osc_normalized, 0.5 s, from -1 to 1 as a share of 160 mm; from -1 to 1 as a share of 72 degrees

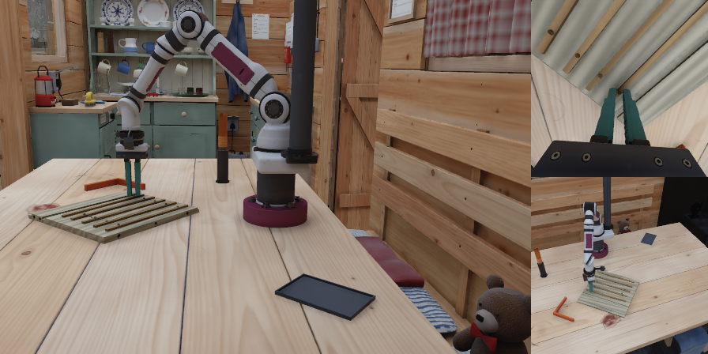R 385 -155 796, 0 0 -100, 100 -5 0, 11. Camera 188 1221 1149, -13 -97 -22, -99 12 2

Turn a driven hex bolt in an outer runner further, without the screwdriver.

[0.006, -0.004, 0.000, 0.001, 0.000, -0.197, 0.75]
